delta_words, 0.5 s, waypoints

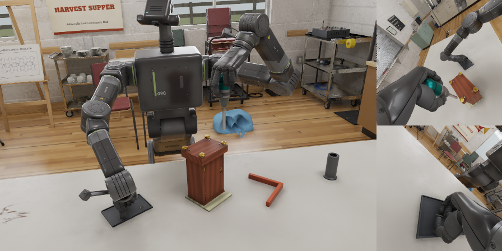R -255 656 798, -1 100 6, -24 -7 97, 4, tips 17 34 105, 18 61 108, 6 43 74, -10 40 66, -21 39 59. L 97 277 886, -3 100 -4, 79 5 61, 27, tips 15 -28 124, 23 -69 125, 6 -70 125, -11 -42 56, -22 -42 51. Base. Camera 654, -2 40 92, 100 5 0

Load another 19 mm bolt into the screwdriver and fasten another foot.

R down 2 away 1 tipaway 0 close 4t501506498i501493497m500500495r500500495l500500496 L up 1 close 15t503474490i498514496m500513495r500500500l501500501 B500500500
